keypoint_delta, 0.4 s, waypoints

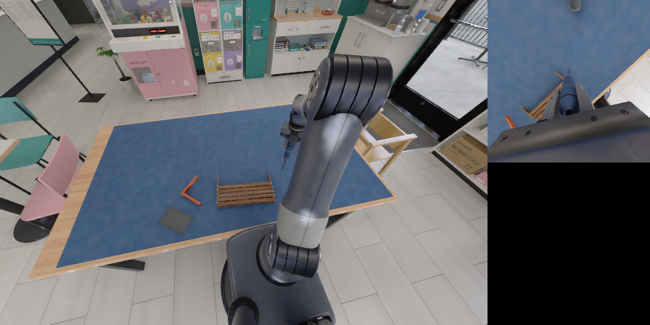R 215 565 509, 0 100 0, 92 -1 -39, 30. Base. Camera 835, 0 80 60, 100 0 0

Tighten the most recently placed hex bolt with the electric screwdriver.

R461514464524499480472500517 B500500500
